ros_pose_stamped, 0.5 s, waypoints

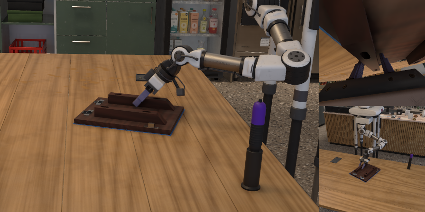R 691 138 35, 60 -21 -77, 35 94 1, 44. Base. Camera 886 1872 591, -14 -94 -31, -99 14 5
pose: {position: {x: 0.6911, y: 0.1382, z: 0.0349}, orientation: {x: 0.166, y: 0.926, z: -0.056, w: 0.333}}
gripper: {position: 0.0439}
base: {forward: 0.0000, left: 0.0000, turn_left: 0.000}

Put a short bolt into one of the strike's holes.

pose: {position: {x: 0.6754, y: 0.1442, z: 0.0600}, orientation: {x: 0.166, y: 0.927, z: -0.056, w: 0.332}}
base: {forward: 0.0000, left: 0.0002, turn_left: 0.000}
